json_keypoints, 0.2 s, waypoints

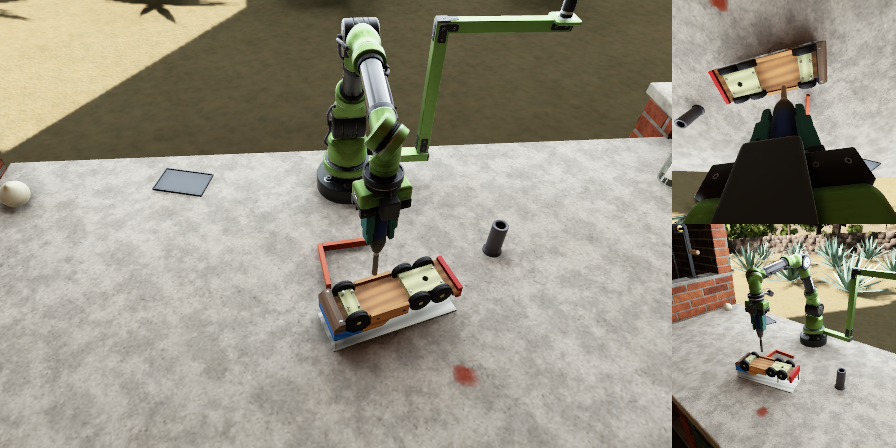R 442 16 1022, -1 1 -100, 24 -97 -1, 33. Camera 1060 -115 1685, -70 6 -71, 7 100 1
{"arm": {"points": [442.3, 14.6, 1142.3, 435.2, 41.4, 1022.6, 448.1, -9.6, 1022.0]}}

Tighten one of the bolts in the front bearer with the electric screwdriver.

{"arm": {"points": [452.4, -21.1, 1142.3, 451.3, -11.0, 1022.3, 454.3, -30.8, 1022.3]}}
